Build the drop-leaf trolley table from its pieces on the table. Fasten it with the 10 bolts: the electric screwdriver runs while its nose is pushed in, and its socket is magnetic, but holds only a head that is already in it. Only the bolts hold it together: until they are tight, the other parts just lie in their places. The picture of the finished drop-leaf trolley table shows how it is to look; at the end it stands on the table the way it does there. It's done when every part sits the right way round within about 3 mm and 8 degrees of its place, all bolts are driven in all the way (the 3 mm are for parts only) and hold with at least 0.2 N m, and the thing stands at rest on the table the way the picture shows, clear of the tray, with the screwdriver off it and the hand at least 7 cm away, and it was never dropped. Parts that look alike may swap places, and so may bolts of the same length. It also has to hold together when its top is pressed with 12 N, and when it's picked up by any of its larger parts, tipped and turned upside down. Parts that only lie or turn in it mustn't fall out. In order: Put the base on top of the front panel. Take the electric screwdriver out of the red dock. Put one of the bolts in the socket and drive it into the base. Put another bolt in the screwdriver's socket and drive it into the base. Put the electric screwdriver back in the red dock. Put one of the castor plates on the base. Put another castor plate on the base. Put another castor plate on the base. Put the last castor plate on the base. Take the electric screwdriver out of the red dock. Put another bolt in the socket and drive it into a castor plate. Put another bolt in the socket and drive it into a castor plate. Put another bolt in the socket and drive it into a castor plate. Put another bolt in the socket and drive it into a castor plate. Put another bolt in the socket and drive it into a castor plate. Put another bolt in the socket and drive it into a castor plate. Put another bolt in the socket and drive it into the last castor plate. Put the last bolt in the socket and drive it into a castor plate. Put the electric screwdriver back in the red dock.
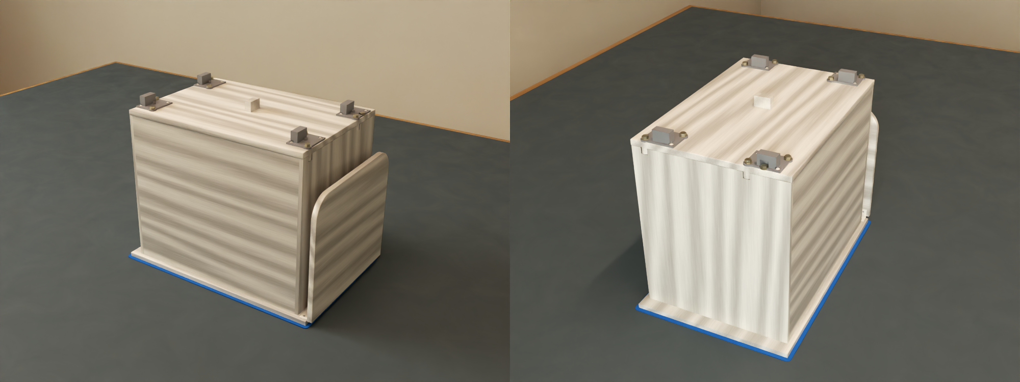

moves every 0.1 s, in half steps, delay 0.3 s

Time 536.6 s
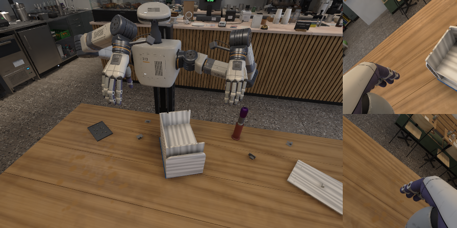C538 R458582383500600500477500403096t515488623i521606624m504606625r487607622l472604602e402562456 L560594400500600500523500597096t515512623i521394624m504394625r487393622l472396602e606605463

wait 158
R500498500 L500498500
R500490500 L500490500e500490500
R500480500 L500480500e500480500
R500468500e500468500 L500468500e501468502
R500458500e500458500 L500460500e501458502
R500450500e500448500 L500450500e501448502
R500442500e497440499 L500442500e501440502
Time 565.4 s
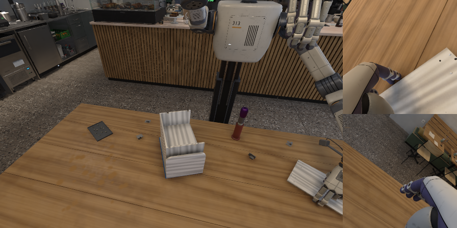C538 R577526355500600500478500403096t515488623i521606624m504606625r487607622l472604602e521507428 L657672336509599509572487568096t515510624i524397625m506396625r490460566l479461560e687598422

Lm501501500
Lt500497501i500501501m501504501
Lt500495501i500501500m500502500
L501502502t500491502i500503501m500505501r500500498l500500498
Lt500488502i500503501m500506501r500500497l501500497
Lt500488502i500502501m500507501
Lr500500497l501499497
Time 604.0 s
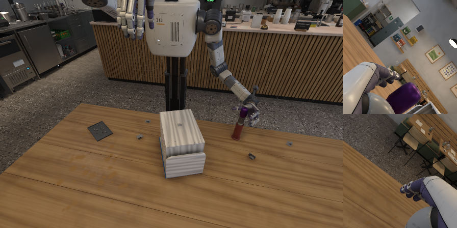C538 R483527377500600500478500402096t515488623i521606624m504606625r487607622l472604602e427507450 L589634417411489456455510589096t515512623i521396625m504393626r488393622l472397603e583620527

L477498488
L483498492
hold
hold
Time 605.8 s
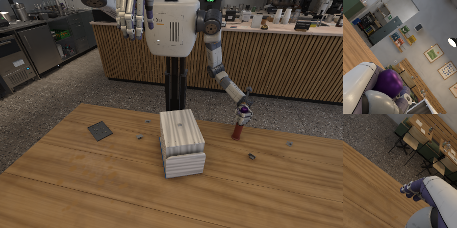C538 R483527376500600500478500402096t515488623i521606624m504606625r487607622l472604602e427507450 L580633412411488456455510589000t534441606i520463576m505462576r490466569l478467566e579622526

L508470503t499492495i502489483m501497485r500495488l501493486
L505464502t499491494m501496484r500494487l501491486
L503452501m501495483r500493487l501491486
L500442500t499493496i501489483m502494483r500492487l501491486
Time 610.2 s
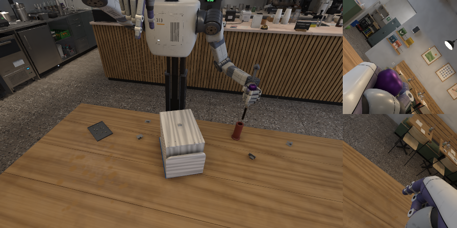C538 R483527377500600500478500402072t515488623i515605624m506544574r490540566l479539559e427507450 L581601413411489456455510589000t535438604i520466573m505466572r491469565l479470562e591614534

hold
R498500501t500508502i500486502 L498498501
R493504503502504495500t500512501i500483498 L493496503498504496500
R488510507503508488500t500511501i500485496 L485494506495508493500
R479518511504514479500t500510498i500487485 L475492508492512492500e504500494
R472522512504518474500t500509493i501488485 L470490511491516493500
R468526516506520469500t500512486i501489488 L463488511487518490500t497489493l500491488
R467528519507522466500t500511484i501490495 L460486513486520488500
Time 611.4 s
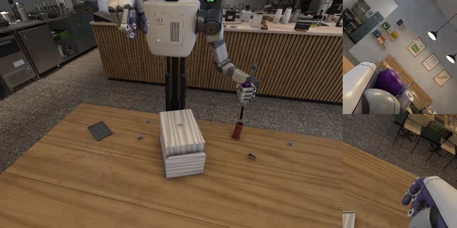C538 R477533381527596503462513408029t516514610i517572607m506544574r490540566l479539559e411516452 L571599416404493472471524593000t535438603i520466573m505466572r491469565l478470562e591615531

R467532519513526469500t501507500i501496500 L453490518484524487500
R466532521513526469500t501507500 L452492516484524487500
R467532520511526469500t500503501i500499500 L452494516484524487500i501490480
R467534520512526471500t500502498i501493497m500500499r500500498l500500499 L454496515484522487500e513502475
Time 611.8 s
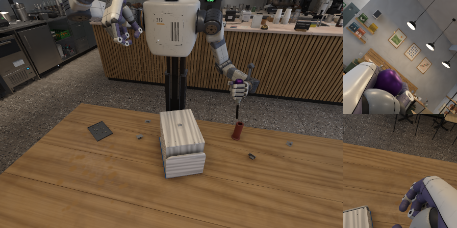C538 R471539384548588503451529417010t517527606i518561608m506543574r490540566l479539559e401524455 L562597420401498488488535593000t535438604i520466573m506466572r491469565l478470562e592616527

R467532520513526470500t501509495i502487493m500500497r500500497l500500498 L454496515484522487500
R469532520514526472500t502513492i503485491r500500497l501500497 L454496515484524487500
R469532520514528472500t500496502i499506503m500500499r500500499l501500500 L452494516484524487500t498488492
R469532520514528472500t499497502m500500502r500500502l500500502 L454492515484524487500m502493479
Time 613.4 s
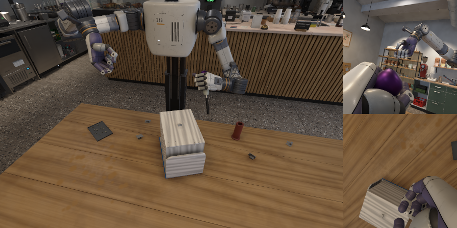C538 R448564400587537468457589486002t517534606i518560608m506543574r490540566l479539560e372551484 L525596435417535544555564554000t536438603i519466573m505466572r491469565l478470562e598618499

R473532524519530479500 L453510518482522488500i502490480
R473532523519530479500 L453512518482522488500
R473532523519530479500 L452512516482524488500
R474530522522528480500 L454512515485524489500
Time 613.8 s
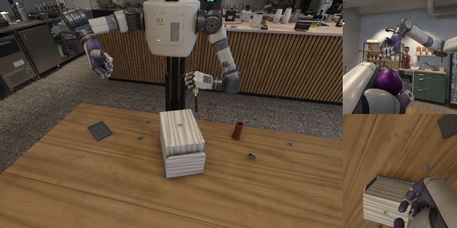C538 R443570404584528454471596506002t517534606i518560608m506543574r490540566l479539560e368554493 L516598439428546552568564537000t536438603i519466573m505466572r491469565l478470562e597619490

R474530522522528480500 L455512517485522489500
R474530520522530480500 L455514517482522488500
R474528522520530481500 L455514517482522488500
R474528522520530481500 L454516515482522488500
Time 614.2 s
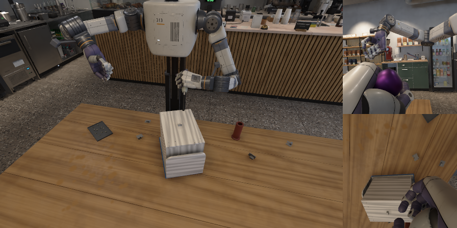C538 R438576408577524441488596524002t517534606i518560608m506543574r490540566l479539560e365555502 L507601443441557557577561518000t536437603i520466573m505466572r491469565l478470562e592619480

R474528522520530481500 L452518516482524488500
R474528522522530480500 L453518518482524488500r499490489
R476530521523530482500 L453520518483522490500
R476530521523530482500 L455524517483522490500m503493480
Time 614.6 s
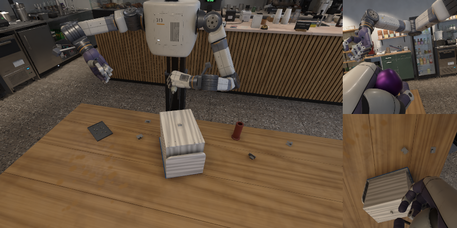C538 R432582412567523429508592538002t517534606i518560608m506543574r490540566l479539560e364556510 L498605446455568558583556499000t536437603i520466573m505466572r491469565l478470562e586619471

R476528521521530482500 L455526517483522490500
R474526522523530482500 L458526518482522488500t497489493
R476526521523530482500 L461524516485520489500
R476526519521530482500 L467522514485518491500m502493480
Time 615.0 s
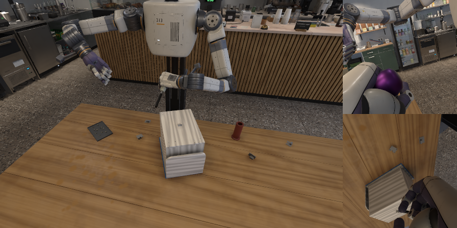C538 R427588416554527420529583547002t517534606i518560608m506543574r490540566l479539560e363555517 L489610449470577556585549479000t536437603i520466573m506466572r491469565l478470562e578618463

R476528519521530482500 L471520513488514492500
R476526519523530482500 L476516510489512494500
R476526521523530482500 L482514508491510495500
R476528519523530483500 L487508505493508499500
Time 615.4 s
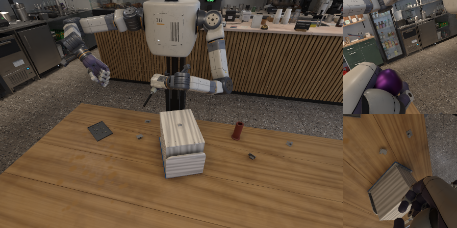C538 R421593419540534415549571551002t517534606i518560608m506543574r490540566l479539560e362553523 L482616452483584552584540463000t536437603i520466573m506466572r491469565l478470562e570617457

R476528519523530483500
R476528519523532483500 L498500501
R475526517522532484500
R475526517522532484500
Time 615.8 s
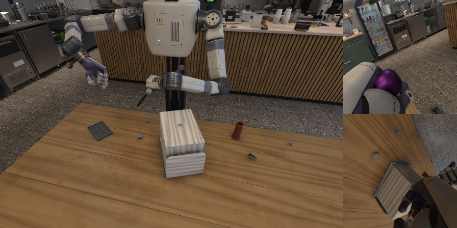C538 R416599423526543414568555549002t517534606i518560608m506543574r490540566l479539560e362552528 L479618454489587549582536455000t536437603i520466573m505466572r491469565l478470562e567617455

R475526517522530484500
R475526517522532484500
R475528517523532483500 Lm502493481
R477528517523532483500 Lt498489494
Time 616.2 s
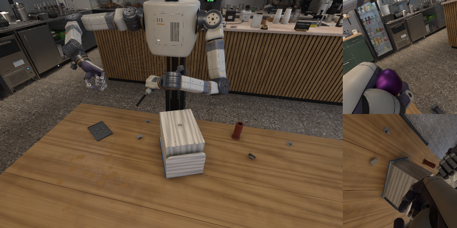C538 R410605427513554417583540539002t517534606i518560608m506543574r490540566l479539560e362550531 L479619454488587548582536455000t536437603i520466573m505466572r491469565l478470562e567617456

R474526515522532484500 L500498500498500501500
R475526517522532484500
R475526517522532484500
R474526515522532484500
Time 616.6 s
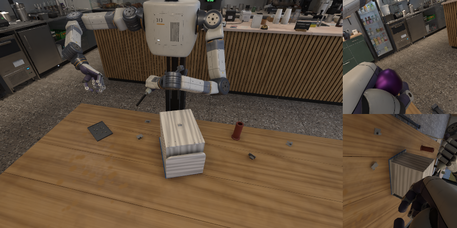C538 R405611430502566425594525525002t517534606i518560608m506543574r490540566l479539560e362549534 L479619454488587548582536455000t536438604i520466573m505466572r491469565l478470562e567617456

R474526515520532485500 Lt498488492
R474526515520532485500
R474526515520532485500 Li502489481
R474528515522532486500
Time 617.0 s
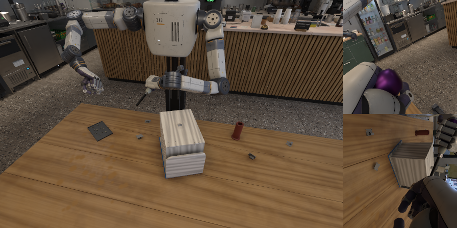C538 R400616434494577436599512505002t517534606i518560608m506543574r490540566l479539560e363548536 L479619454488587548582536455000t536438604i520466573m505466572r491469565l478470562e567617456

R474528515522532486500
R474528515521534487500
R472528516520534485500
R472526516520534485500
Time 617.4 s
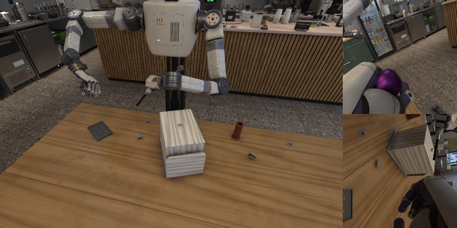C538 R394622438490586450599502484002t517534606i518560608m506543574r490540566l479539560e363548537 L479619454488587548582536455000t536437603i520466573m505466572r491469565l478470562e567617456

R471526514521534487500
R471528514519534488500
R471530514519534488500 Lt498489493
R472528516519534488500
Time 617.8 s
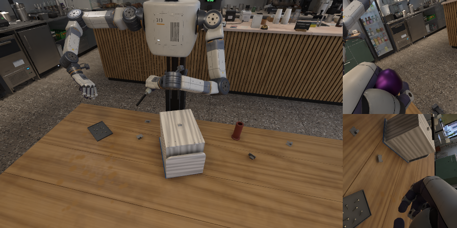C538 R389628441489593465592496461002t517534606i518560608m506543574r490540566l479539560e363548537 L479619454488587548582536455000t536437603i520466573m505466572r491469565l478470562e567617456

R472528516519536488500
R472528516519536488500
R472528516519536488500
R473526514517534488500
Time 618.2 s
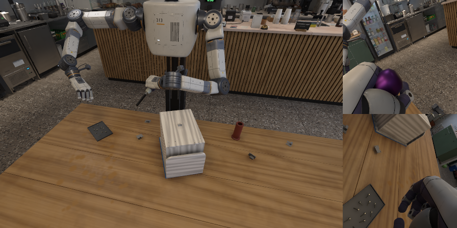C538 R383634445491598481580495440002t517534606i518560608m506543574r490540566l479539560e363548537 L479619454488587548582536455000t536437603i520466573m505466572r491469565l478470562e567617456

R475524513513530490500
R481520510509522492500 Ll501490488
R490510507507512495500
hold
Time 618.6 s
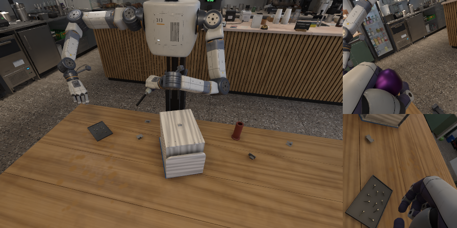C538 R378639448497600495562498422002t517534606i518560608m506543574r490540566l479539560e363549537 L479619454488587548582536455000t536437603i520466573m505466572r491469565l478470562e567617456

R500500500 Lr500491488
hold
Ll500491488
R498502501500504500500
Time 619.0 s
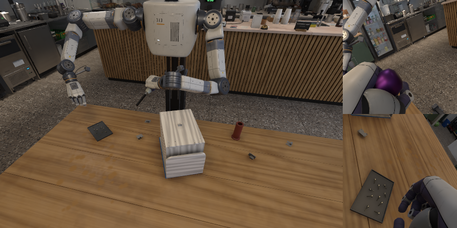C538 R376641449500600499556499417002t517534606i518560608m506543574r490540566l479539560e363549537 L479619454488587548582536455000t536437603i520466573m505466572r491469565l479469562e567617456

R494504502502506499500
R495504504504506498500
Ll500491488
Lm502492482
hold
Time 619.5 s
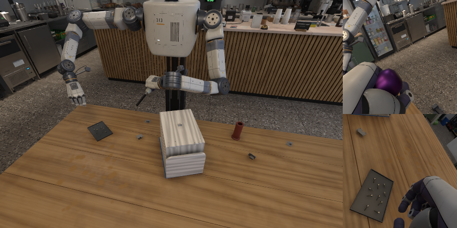C538 R375642450500600499554500416002t517534606i518560608m506543574r490540566l479539560e363549537 L479619454488587548582536455000t536437603i520466573m505466572r491469565l479469562e567617456

hold
Li501489480
hold
hold
Lr499490489
hold
hold
hold
Ll499491488
hold
hold
hold
Li502489481l500491488
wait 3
R501500497i500499499
R511498485495500498500i500499500
R522496469488498497500
R535492450481498497500 Lt497489493
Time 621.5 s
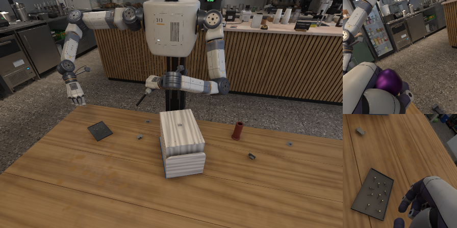C538 R375642450500600500553500415002t517534606i518560608m506543574r490540566l479539560e363549537 L479619454488587548582536455000t536437603i519466573m505466572r491468565l478470562e567617456

R546488435474496496500 Ll501491488
R558484421471496493500e499524468
R562480417469496494500
R563476414467500494500
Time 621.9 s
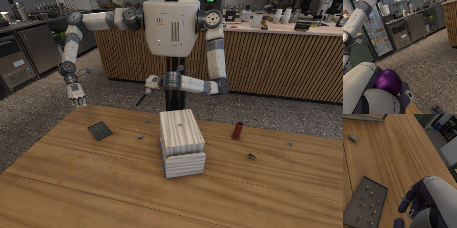C538 R381641440503599488554489417002t517534606i518559608m506543574r490540566l479539560e363553533 L479619454488587548582536455000t536437603i519466573m505466572r491468565l478470562e567617456

R565474418466502493500
R563470419464504492500
R559464420464508492500 Lt498489493
R558460421465512489500
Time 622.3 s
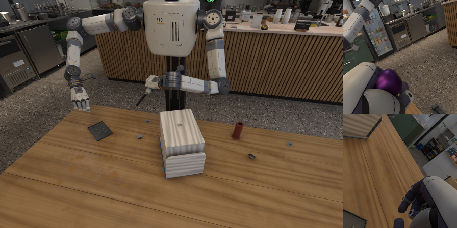C538 R394636422508594467554468422002t517534606i518559608m506543574r490540566l479539560e363559526 L479619454488587548582536455000t536437603i519466573m505466572r491468565l479469562e567616456

R555456424467516488500
R548456429469520487500
R537456434471524488500 Ll500491487
R520462444476528489500
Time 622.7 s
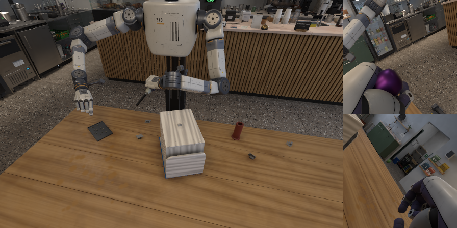C538 R406628406511583445545447428002t517534606i518559608m506543574r490540566l479539560e367572522 L479619454488587548582536455000t536437603i519466573m505466572r491468565l479469562e567616456

R506468454479532487500 Lr499491488
R498476464483534486500
R495482472486536487500
R488494483495536487500e524536490
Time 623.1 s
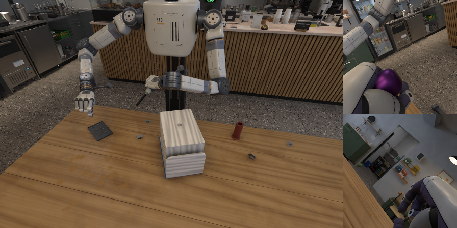C538 R410620393505571430527432432002t517534606i518559608m506543574r490540566l479539560e373586519 L479619454488587548582536455000t536437603i519466573m505466572r491469565l478470562e567616456

R482506493501536487500
R471514499504536485500 Ll500491488
R467522505507536486500
R465532515513536486500e506506498 Li503490480
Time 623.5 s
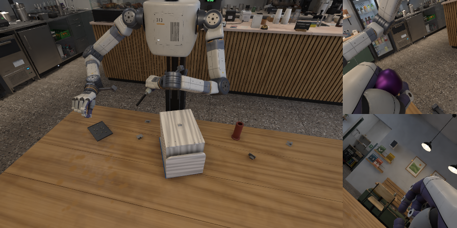C538 R407618389494568427503427432002t517534606i518559608m506543574r490540566l479539560e379595518 L479619454488587548582536455000t536437603i519466573m505466572r491469565l478470562e567617456

R467540525517534484500
R469548535520532485500
R472554542522530484500
R475560548523526483500
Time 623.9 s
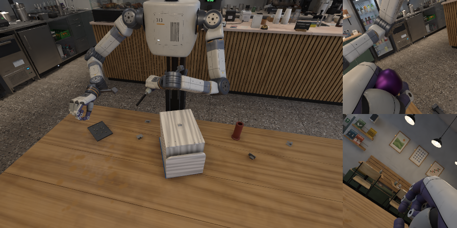C538 R400624392485575435479434428002t517534606i518559608m506543574r490540566l479539560e380597517 L479618454488587548582536455000t536437603i520466573m505466572r491469565l478470562e567616456

R479564552527524482500
R484566559527524482500e496496515 Lt498489493
R492564562527522482500 Li502489481r500490489
R498564572529518481500
